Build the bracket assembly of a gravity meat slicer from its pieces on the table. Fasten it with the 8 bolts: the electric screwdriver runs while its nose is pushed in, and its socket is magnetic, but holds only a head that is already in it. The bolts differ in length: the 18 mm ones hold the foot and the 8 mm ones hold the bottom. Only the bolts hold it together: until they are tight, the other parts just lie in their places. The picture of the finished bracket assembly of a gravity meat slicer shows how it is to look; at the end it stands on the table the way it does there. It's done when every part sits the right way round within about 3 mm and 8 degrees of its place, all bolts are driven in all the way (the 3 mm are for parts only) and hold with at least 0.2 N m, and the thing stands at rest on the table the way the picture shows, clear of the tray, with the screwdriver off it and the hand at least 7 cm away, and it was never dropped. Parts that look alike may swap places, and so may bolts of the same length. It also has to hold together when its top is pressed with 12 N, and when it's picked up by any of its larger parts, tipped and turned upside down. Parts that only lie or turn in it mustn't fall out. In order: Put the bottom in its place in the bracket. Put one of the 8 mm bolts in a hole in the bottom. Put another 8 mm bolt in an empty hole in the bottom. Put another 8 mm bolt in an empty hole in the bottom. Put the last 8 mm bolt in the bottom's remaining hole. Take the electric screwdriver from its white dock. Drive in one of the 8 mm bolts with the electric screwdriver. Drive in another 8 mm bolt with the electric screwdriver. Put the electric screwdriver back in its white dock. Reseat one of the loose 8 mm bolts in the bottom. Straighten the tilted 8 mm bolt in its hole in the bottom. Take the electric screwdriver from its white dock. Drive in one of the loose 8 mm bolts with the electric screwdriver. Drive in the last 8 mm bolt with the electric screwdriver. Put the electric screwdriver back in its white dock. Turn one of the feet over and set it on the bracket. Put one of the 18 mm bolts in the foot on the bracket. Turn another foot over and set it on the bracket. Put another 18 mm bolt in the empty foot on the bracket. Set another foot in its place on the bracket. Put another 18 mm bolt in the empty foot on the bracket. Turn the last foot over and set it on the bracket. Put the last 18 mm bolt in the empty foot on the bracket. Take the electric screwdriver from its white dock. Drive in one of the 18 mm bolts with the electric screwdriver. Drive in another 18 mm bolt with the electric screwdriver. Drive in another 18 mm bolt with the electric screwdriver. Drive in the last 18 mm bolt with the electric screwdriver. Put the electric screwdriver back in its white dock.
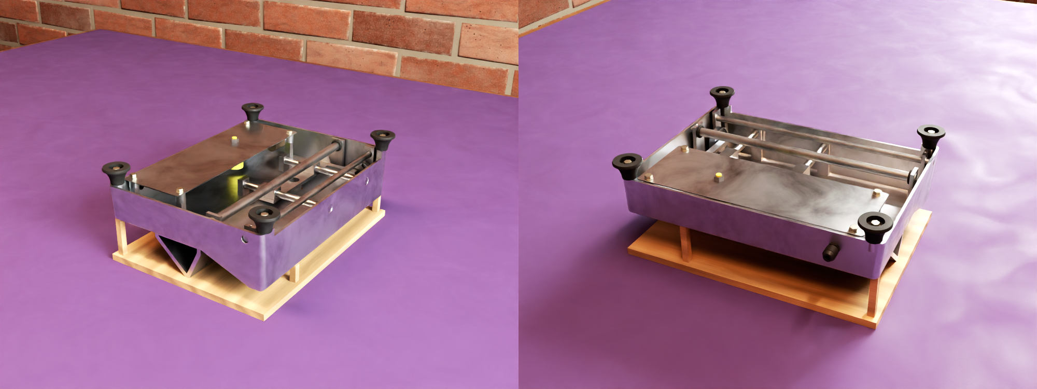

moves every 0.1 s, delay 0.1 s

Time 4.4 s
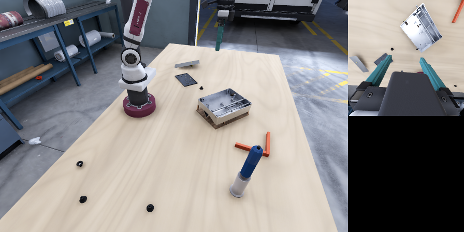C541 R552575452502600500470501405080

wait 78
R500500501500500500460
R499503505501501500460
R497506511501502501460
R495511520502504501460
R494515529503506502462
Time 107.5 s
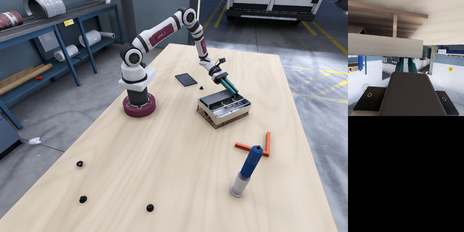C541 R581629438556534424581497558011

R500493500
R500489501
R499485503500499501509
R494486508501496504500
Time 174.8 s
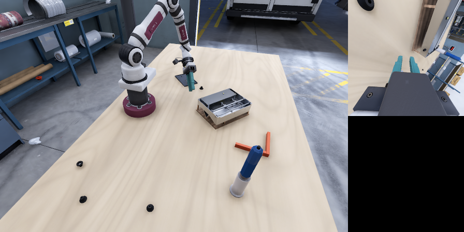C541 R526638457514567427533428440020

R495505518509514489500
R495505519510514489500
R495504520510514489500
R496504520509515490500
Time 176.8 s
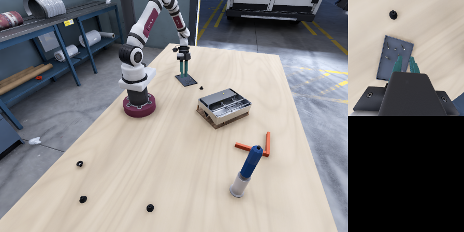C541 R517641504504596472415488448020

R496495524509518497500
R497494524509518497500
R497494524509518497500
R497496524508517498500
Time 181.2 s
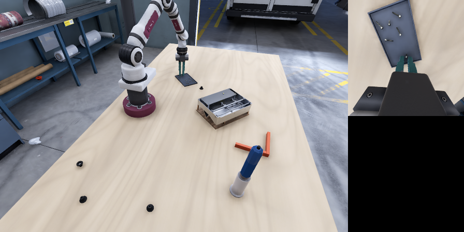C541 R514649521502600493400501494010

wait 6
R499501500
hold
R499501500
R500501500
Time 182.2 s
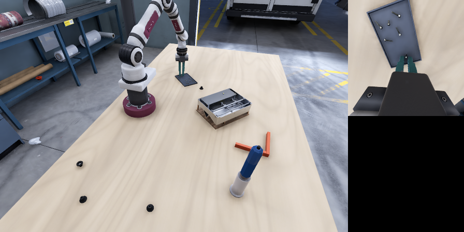C541 R514649521502600493400501494010

hold
R500501500
R500501500
R500501500
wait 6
R500501500500501500497
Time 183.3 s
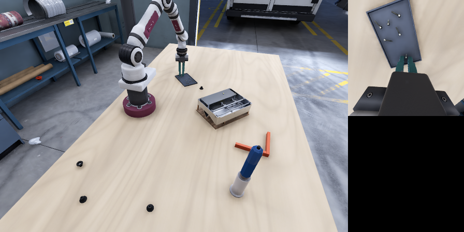C541 R514650521502600493400501494010

hold
R500501500500500500497
hold
hold
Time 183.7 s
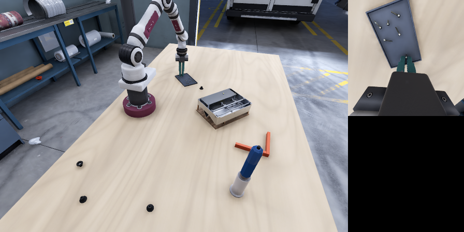C541 R514650521501600493400501495006

R500498500
R500494500
R500492500
R500491500
R500491500
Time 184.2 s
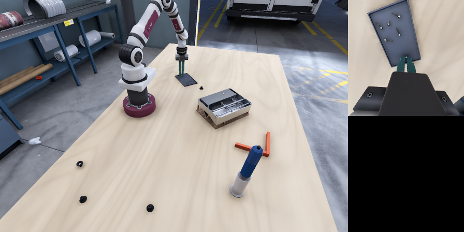C541 R514647521501600493400501495006

R500492500
R500495500
hold
hold
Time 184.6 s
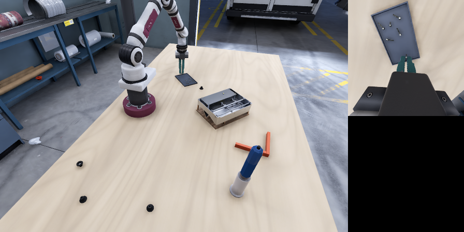C541 R514645521502600493400501495006

hold
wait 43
R501497500
R503488498
R507481494502502501500
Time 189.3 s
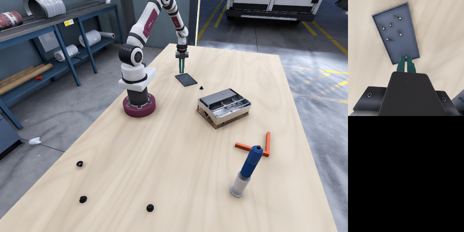C541 R514644521502600493400501495006

R516483486507504502500
R525489477511506504500
R531492468514508504500
R535491461516509503500
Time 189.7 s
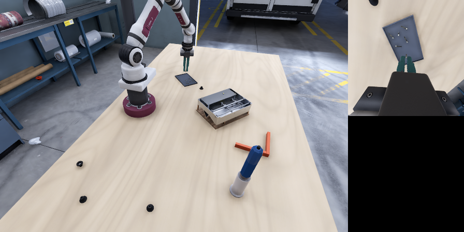C541 R524637512497600508400497503006

R534491457517509502500
R532492455517509501500
R529492455516509500500
R526491454516509499500
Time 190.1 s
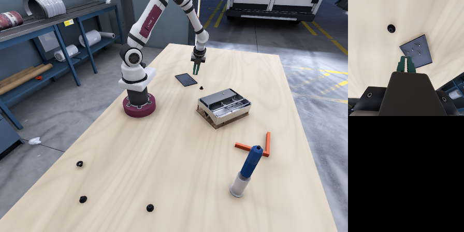C541 R536633496497595530401492514006

R523490453517509498500
R521490451517509497500
R518491451516509496500
R514491452516509496500
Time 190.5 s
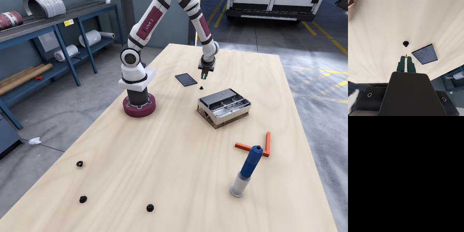C541 R545629475505585553403490524006

R511491451516509494500
R508491450516509493500
R504490450515509493500
R500489451515509492500
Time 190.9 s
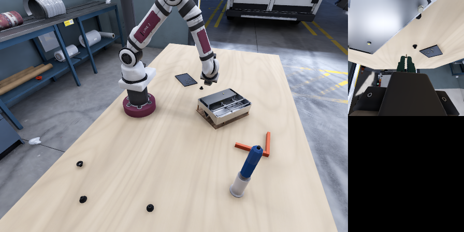C541 R550625454520569570407492535006

R496491450515509491500
R493493450514509490500
R491493453513509490500
R489494459512508490500
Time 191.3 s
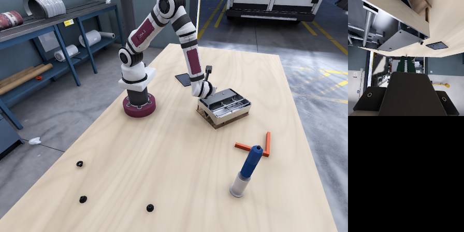C541 R548621433538549578411496546006

R491500469509506492500
R494507479505503494500
R497512489503501497500
R499513495
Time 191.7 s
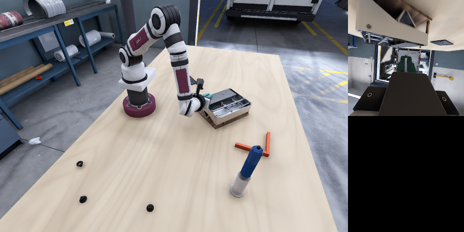C541 R544622421549535580415501552006

R500510499
R500506499
R500504499
R500503499
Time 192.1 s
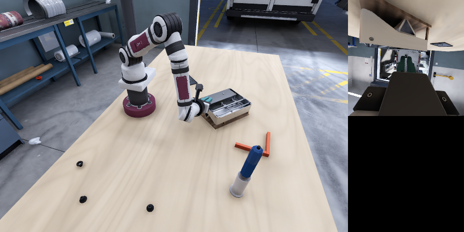C541 R544625420549534580415500552006

R500502499
R500501499
R500501499
R500501500
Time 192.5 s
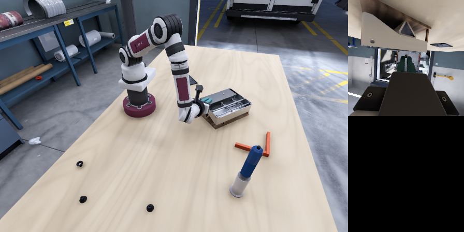C541 R544626420549535580415500552006

R500501500
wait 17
R500501500
R501502500
R501503501
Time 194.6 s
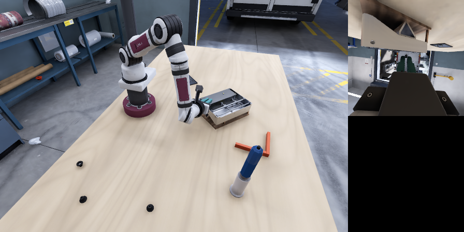C541 R544627420549535580415500552006

R501503501
R501502500
hold
hold
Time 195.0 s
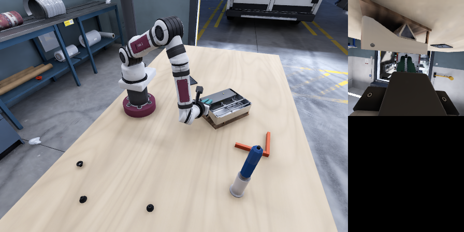C541 R545628420549535580415500552006

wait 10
R499500500
hold
hold
R500500499
hold
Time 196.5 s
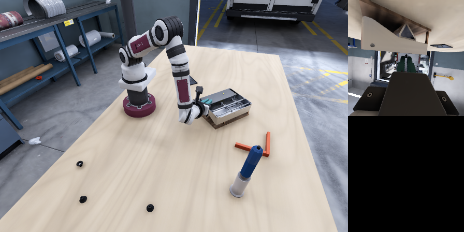C541 R545628420549535580415500552006

hold
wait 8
R500501500
R500502500
R500503500
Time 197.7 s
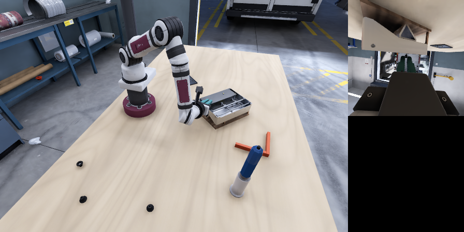C541 R545628420549535580415500552006

hold
hold
R500501500
hold
R500501500
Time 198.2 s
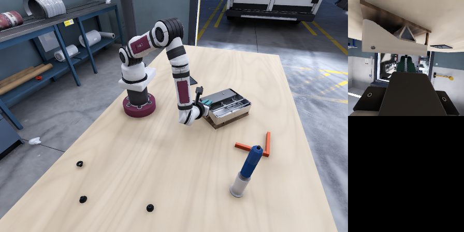C541 R545629420549535580415500552006

hold
R500501500
hold
R500501500
hold
R500501500
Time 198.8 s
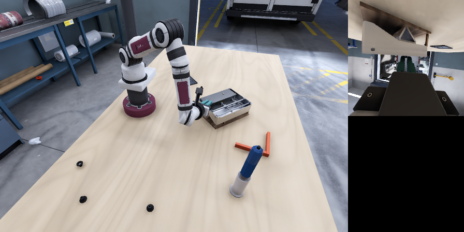C541 R545629420549535580415500552006

hold
R500501500
hold
R501501500
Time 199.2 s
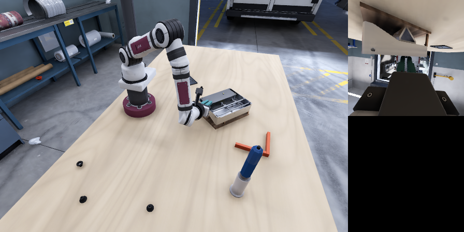C541 R545629420549534580415500552006

hold
hold
hold
hold
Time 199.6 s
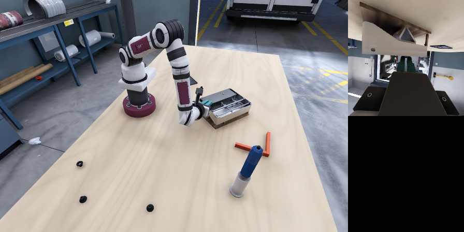C541 R545629420549534580415500552006

hold
hold
hold
hold
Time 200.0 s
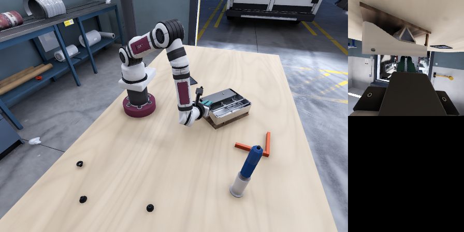C541 R545629420549534580415500552006

hold
hold
hold
hold
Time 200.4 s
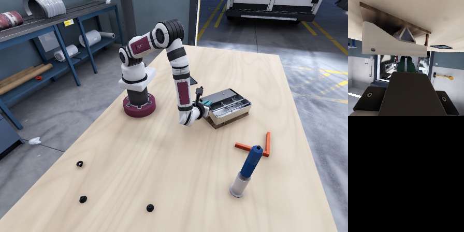C541 R545629420549534580415500552006

R500500500
hold
R500501500
hold
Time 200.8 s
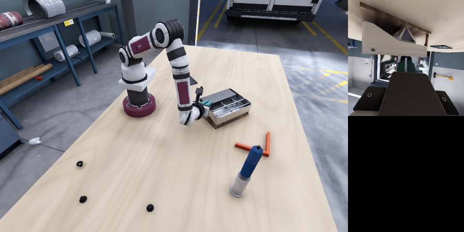C541 R545629420549534580415500552006

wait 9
R500500500500500500505
hold
hold
hold
hold
hold
hold
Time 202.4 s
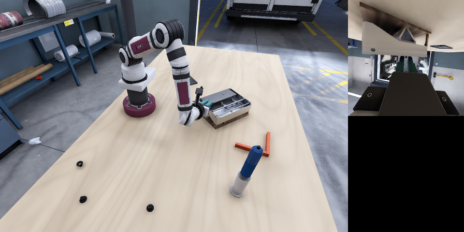C541 R545629420549534580415500552011

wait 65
R500498500
R500497500
R499494500
R499491501
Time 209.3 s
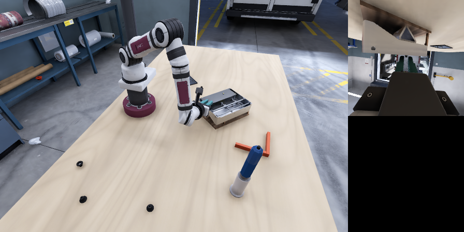C541 R545629420549534580415500552011

R500487503499500501500
R502486507498499502509
R503490516495497504500
R505495526492494507500
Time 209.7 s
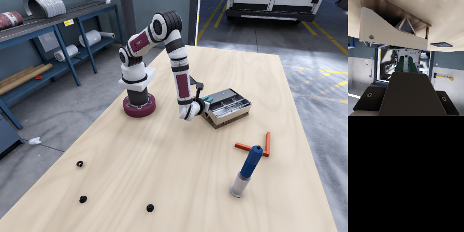C541 R545624421549536580415500552015

R506498534489492509500
R506499538486491510500
R505500540485491509500
R503501540485491509500
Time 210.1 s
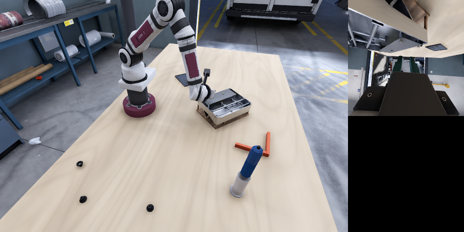C541 R547623434535554577410497544020

R501503541484491508500
R498505541484491507500
R496506541484491506500
R495506541483491506500
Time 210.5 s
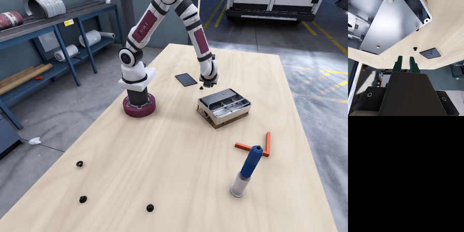C541 R547625453516576563405494531020

R493506541483491505500
R492506541483491504500
R490507540483491503500
R488508539483491502500
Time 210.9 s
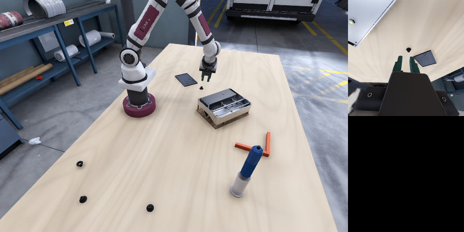C541 R544627470504590543402494520020

R485508539483491501500
R483508538483491500500
R481510537483491500500
R479513536483491499500
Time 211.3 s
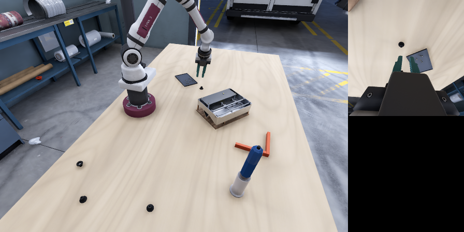C541 R539630485499597522401497510020

R477515536483491498500
R477516533485492497500
R483519523490494498500
R491522513495496499500
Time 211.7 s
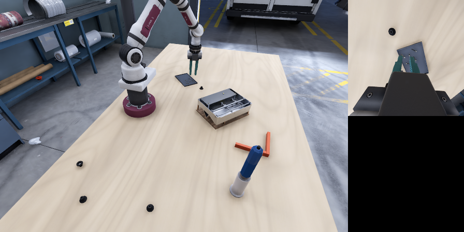C541 R529637501501600496400501497020

R497520505498498500500
R499515502
R499511500
R499508499
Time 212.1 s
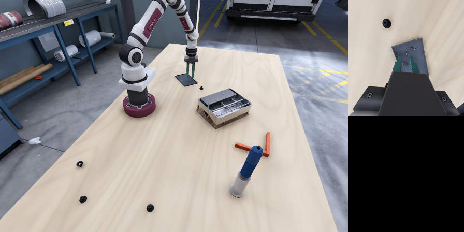C541 R527644503501600492400501494020

R499506499
R500504500
hold
R500501500
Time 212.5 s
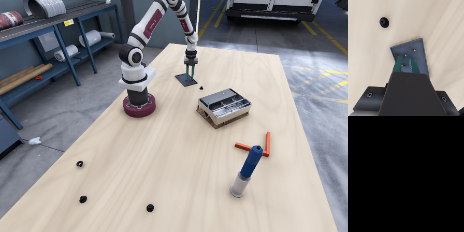C541 R527647503501600493400501494020

R499501500
hold
R500501500
hold
